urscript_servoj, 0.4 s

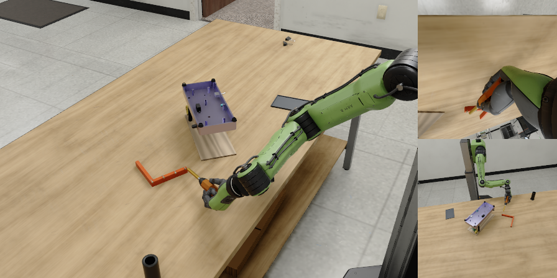R joints -5 47 99 -93 -46, 337 -580 58, -36 -91 -22, 54 -1 -84, 19, tips 14 29 124, 23 61 125, 6 65 124, -10 43 56. Torso joints 663. Base. Camera 1079 61 937, -62 -53 -58, -63 77 -4
servoj([-0.0959, 0.8258, 1.7254, -1.6219, -0.7951])
rq_move(204)
set_thumb([0.014, 0.029, 0.124])
set_index([0.023, 0.061, 0.125])
set_middle([0.006, 0.065, 0.124])
set_ring([-0.010, 0.043, 0.056])
set_torso([0.663])
set_base([0.000, 0.000, 0.0000])

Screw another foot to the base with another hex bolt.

servoj([-0.1807, 0.8709, 1.7199, -1.5052, -0.6616])
rq_move(243)
set_thumb([0.016, 0.056, 0.114])
set_index([0.021, 0.047, 0.120])
set_middle([0.006, 0.048, 0.115])
set_ring([-0.010, 0.042, 0.056])
